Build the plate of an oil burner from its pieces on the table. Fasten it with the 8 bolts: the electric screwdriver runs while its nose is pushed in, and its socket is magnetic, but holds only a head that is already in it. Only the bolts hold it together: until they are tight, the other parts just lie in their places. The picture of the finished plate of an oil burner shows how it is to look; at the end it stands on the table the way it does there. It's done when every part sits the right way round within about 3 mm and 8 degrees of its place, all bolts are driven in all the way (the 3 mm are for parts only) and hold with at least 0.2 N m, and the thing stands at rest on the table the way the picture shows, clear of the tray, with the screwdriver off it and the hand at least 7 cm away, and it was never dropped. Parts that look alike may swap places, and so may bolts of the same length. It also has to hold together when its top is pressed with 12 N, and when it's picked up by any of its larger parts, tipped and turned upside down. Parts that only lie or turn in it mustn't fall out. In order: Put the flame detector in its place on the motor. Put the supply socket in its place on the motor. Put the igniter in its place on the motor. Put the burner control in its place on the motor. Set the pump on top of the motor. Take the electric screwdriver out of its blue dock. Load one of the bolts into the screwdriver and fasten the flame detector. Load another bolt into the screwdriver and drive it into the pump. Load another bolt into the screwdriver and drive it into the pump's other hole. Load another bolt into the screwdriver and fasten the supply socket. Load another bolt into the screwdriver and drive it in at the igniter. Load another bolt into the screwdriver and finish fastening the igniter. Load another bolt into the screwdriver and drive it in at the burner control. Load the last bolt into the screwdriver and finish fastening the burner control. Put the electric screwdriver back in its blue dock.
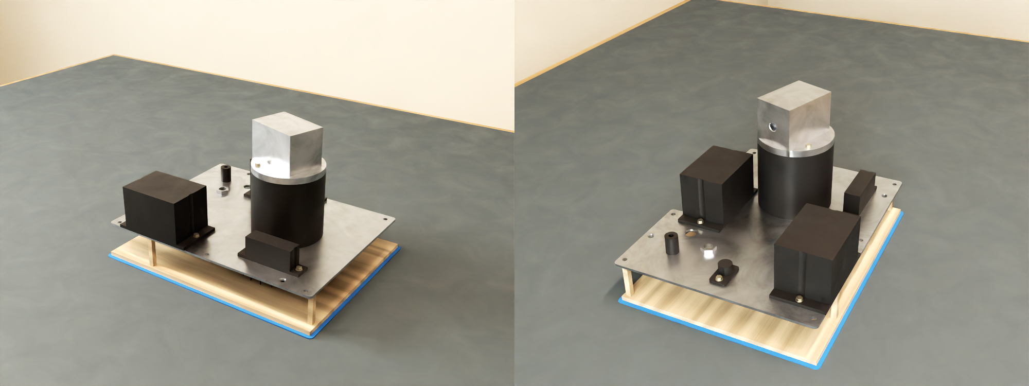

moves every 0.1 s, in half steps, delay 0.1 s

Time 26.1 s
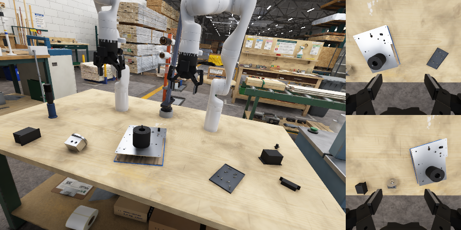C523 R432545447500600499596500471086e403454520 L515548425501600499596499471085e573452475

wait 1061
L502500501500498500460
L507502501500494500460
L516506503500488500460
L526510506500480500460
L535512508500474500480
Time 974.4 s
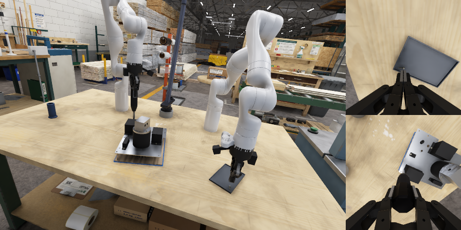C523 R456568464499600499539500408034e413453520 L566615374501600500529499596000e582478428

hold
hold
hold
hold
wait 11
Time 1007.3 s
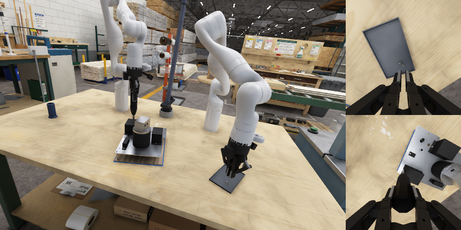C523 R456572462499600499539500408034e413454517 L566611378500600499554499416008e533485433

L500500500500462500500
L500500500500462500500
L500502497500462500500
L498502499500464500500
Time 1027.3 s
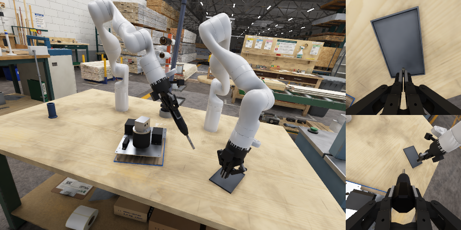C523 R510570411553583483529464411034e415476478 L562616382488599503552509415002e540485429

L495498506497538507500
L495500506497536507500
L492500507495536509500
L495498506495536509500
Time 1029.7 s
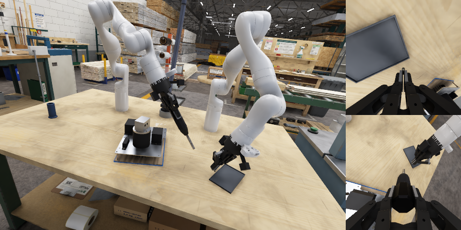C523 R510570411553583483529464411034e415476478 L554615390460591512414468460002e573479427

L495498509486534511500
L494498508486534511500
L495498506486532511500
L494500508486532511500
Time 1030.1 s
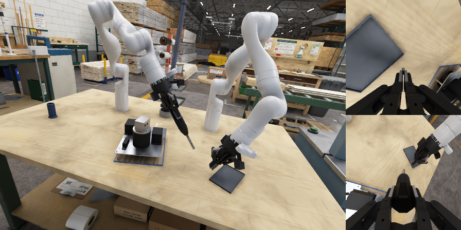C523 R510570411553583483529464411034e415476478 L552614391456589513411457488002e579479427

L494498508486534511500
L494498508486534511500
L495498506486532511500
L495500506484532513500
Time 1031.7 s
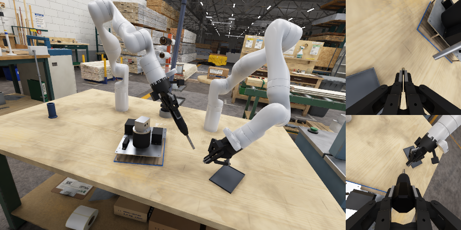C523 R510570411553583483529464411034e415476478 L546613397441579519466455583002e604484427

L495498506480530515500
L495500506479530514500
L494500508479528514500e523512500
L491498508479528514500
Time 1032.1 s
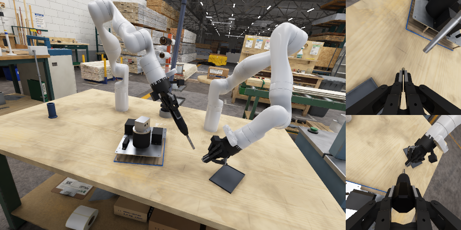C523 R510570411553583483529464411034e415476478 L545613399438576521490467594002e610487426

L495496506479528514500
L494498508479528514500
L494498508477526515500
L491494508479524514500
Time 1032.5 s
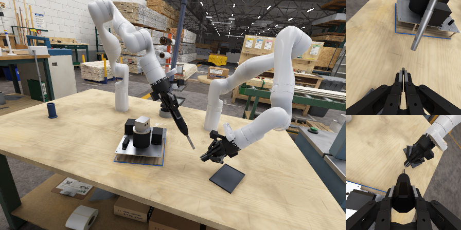C523 R510570411553583483529464411034e415476478 L543612401435573522513483598002e616491427

L491490505481522511500
L487484507485518509500
L485482506489510507500
L486482504495504503500
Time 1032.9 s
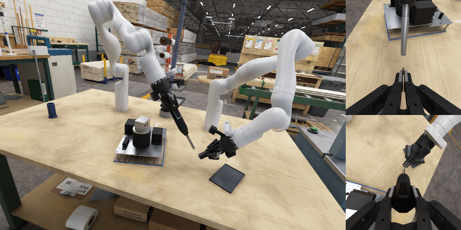C523 R510570411553583483529464411034e415476478 L541609403433570522529497596002e619491428

L491486505
L495490503
hold
hold
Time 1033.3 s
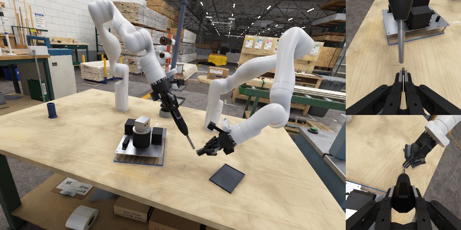C523 R510570411553583483529464411034e415476478 L539607403432570522529499596002e618489429

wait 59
R500498500
R503500500
R507502501
R510502500
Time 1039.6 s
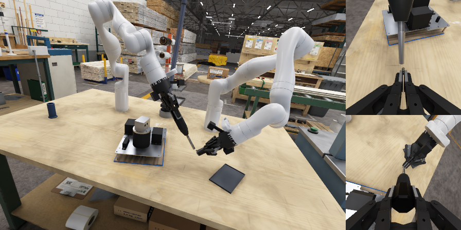C523 R511570411553583483529464411034e416477478 L539607403432570522529499596002e618489429

R510502500
R507500501 L500498500
R505502504
hold
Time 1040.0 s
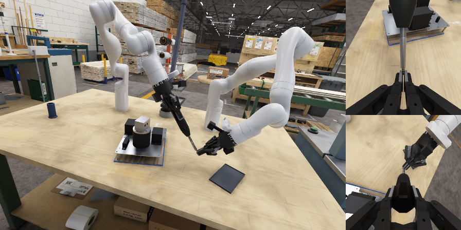C523 R513571411553583483529464411034e417477477 L539606403432570522529499596002e618489429

R500498500
R501498498
R501500498
R502500501
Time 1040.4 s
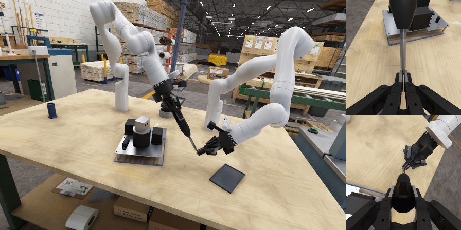C523 R513571411553583483529464411034e417477477 L539606403432570522529499596002e618489429

R502500501 L500500500
R500500503
R499500502
R497500500
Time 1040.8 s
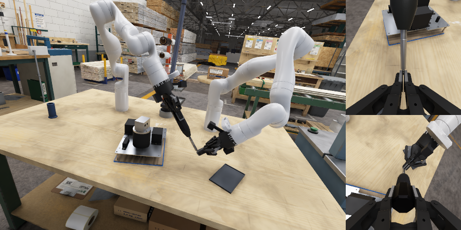C523 R513571412554583483528463411034e417477477 L539607403432570522530499596002e618489429

R497500497
R499500494
R501498496
R504498498
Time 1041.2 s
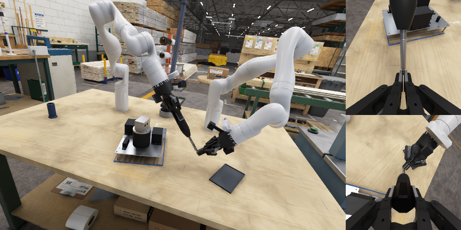C523 R513571411554583484529464411034e417478476 L539607403432570522529499596002e618489429

R504498501
R503498503
R502500504
R499502504
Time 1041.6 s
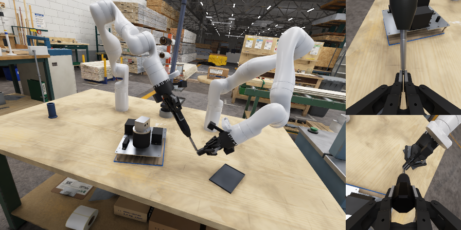C523 R513571411553583483529464411034e417477477 L539607403432570522529499596002e618489429

R499502502
R498500499
R501500498506506499500
R501500498517524495500
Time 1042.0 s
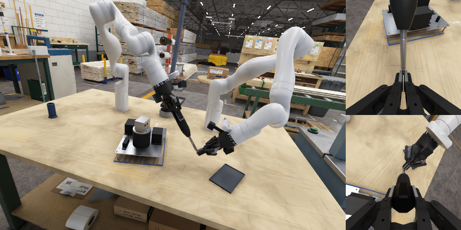C523 R513571411553583483527465410034e417477477 L539607403432570522529499596002e618489429

R501500498528540491500
R502500501532546490500
R502500501530548491500
R503500503530548491500
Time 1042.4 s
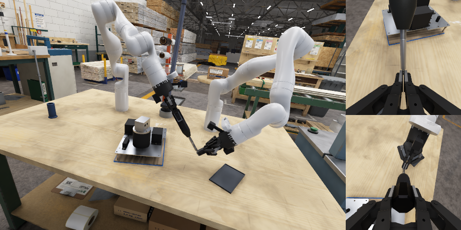C523 R513571411554583484494485401034e420476479 L539607403432570522529499596001e618489429

R502500501532546490500
R500500500532546490500
R502498501530546491500
R504498501530546491500
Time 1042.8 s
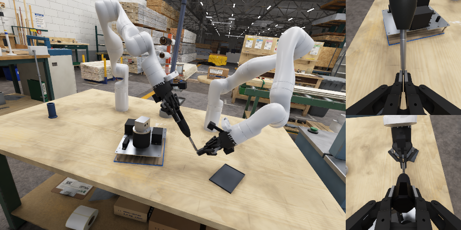C523 R513572411554583485459510409034e423474481 L539607403432570522530499596001e618489429

R502500501532548490500
R500500500532548490500
R502498501532546490500
R501498498532546490500
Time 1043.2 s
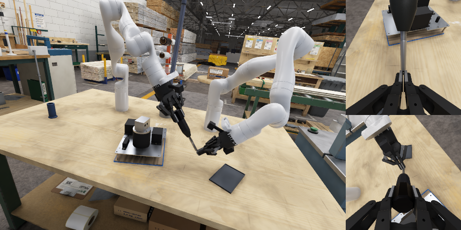C523 R513572411555582485432533435034e427473483 L539606403432570522530499595001e618489429

R503498500528540491500
R503500500515522494500
R503500500504506498500
R502502501
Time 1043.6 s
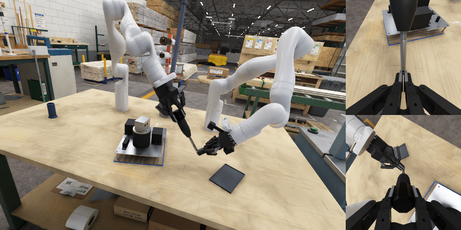C523 R513572411555582485423543454034e429472484 L539607403432570522529499596001e618489429

hold
R500500500
R500498500
hold
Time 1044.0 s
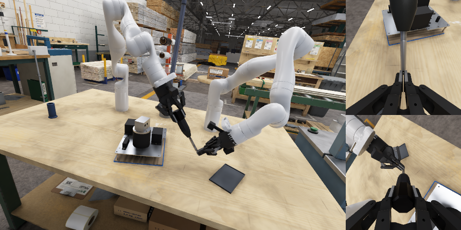C523 R513572411555582485423543454034e429472484 L539607403432570522529499596001e618489429

hold
hold
hold
hold
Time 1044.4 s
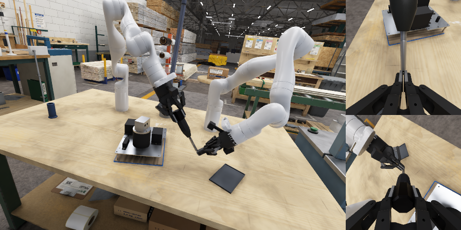C523 R513572411555582484423543453034e429472484 L539607403432570522530499596001e618489429

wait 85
L500500500500500500514
L500500500500500500503
R496494502 L504496498
R489480501 L513488497
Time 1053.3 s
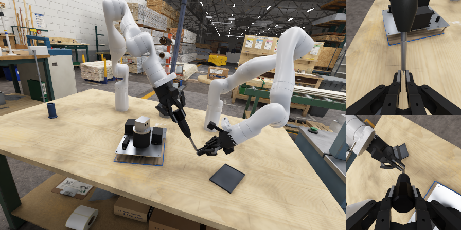C523 R513573412555582485423543453034e429472484 L539606403432570522530499595015e618489430

R479460506502502501500 L526476490498500496500
R470440512502502504500 L534466489496500489500
R459420513504504508500 L543458486494500479500
R452410515507506511500 L551450485493500471500
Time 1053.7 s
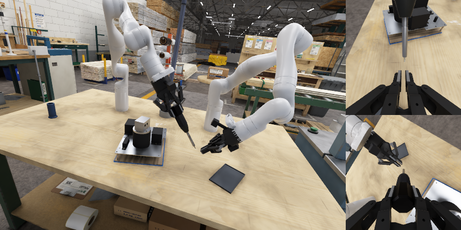C523 R508563414553584486421542455034e427467491 L545601401436574520529499596008e615481436

R452406521508504512500 L555444483491500467500
R452404521509506515500 L555442483490500464500
R448406523507506516500 L555444483489502463500
R443410526507506516500 L553446482489502463500
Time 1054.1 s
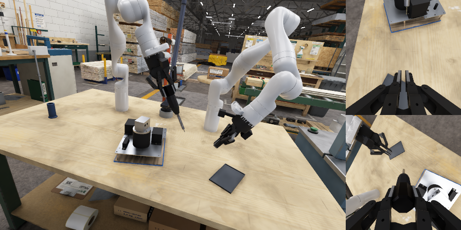C523 R497543418543589489415536461034e427462499 L556589398456589514529499596008e602466449

R435420530509508518500 L553448482489500463500
R425430535509508518500 L553446482489500463500
R415448539509508518500 L551450485491500467500
R403466540507508516500 L544456484491500470500
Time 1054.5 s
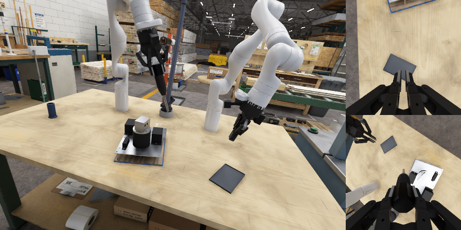C523 R482527425531595493409527468034e426459505 L568577394481598506529499596008e591459459

R404494543509508518500 L537466489494502475500
R406518543511508519500 L528472491495502481500
R423546538511508519500 L521482494496500486500
R443572526508508519500 L512488494498500490500
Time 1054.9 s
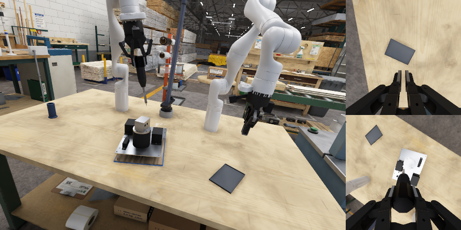C523 R462528434518598497405517475034e422456512 L575570392497600502529499596008e587457463

R466594516508508519500 L507494498499500494500
R482604509506506518500
R492600507504504514500 L500500500
R498590506504504511500
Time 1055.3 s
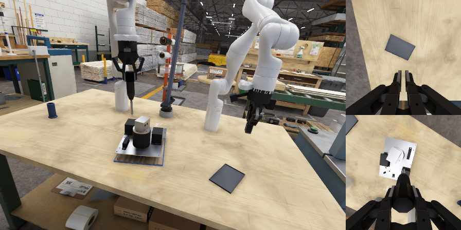C523 R455548437505600501402505481034e425457510 L577569391500600501529499596008e586457463

R496578505
R499564507
R499544504
R500528503
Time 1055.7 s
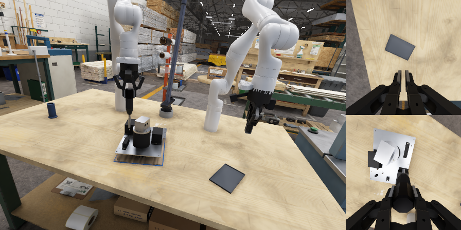C523 R455565439501600503402502482034e426458506 L577569391500600501529499596008e586457463

R499514502
hold
R500498500
hold
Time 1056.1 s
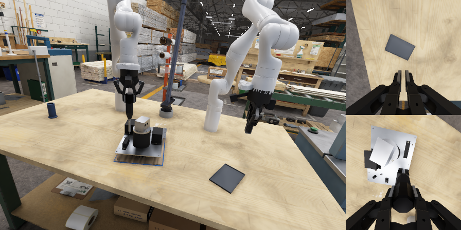C523 R455568439501600503402502482034e426459506 L577569391500600501529499596008e586457463

hold
hold
hold
hold
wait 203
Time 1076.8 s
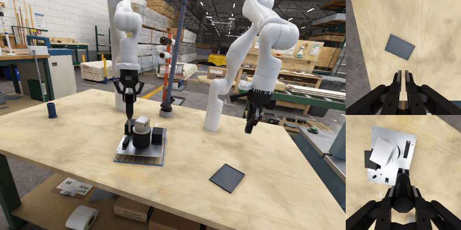C523 R455568439501600503402502482034e426459506 L577569391500600501529499596008e586457463

hold
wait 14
R499498502
R500500503
R499500504
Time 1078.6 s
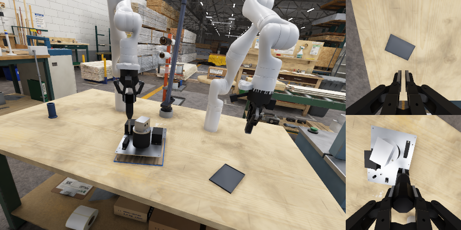C523 R455568439501600503402502482034e426459506 L577569391500600501529499596008e586457463

R499500507502500501500
hold
R500500503
hold
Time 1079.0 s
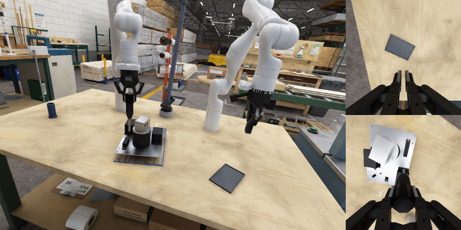C523 R455568440501600503402501482034e426459506 L577569391500600501529499596008e586457463

R499500502
R499500502
R500502500
hold
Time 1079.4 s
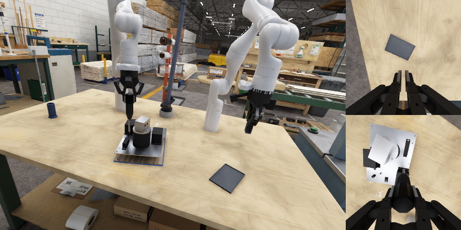C523 R455569440501600503402501482034e426459506 L577569391500600501529499596008e586457463

R502500501
R499500502
R497500503
R497500500
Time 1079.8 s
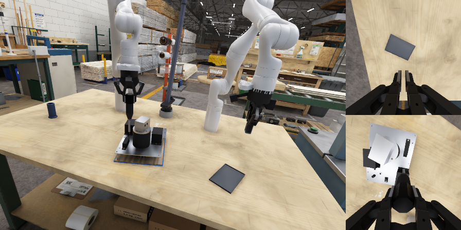C523 R455569440501600503402502482034e426458506 L577569391500600501529499596008e586457463

R500500497
R504500498
R506500499
R505500504
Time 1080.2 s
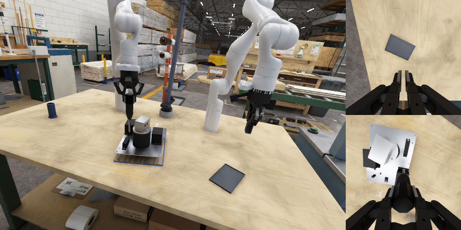C523 R455569440501600503402501482034e427459506 L577569391500600501529499596008e586457463

R499498504
R497496503
R497498500
R497500500
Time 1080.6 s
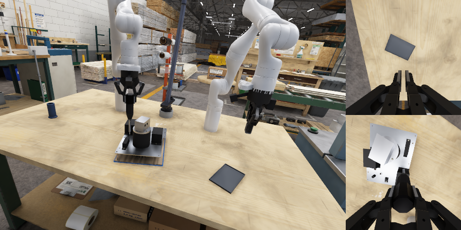C523 R455569440501600503402501482034e426458507 L577569391500600501529499596008e586457463

R500502500
hold
hold
hold
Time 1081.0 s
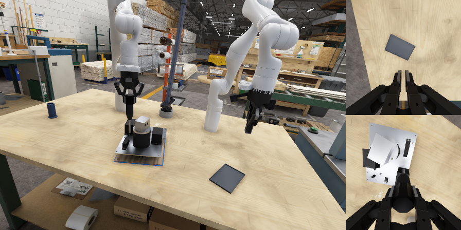C523 R455570440501600503402501482034e426459506 L577569391500600501529499596008e586457463

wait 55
R500502500
R500508500
R499512502
R499512502
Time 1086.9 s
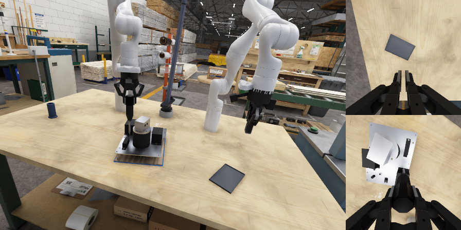C523 R455571440501600503402502482034e426459506 L577569391500600501529499596008e586457463

R499514502
R497514503
R497512503
hold
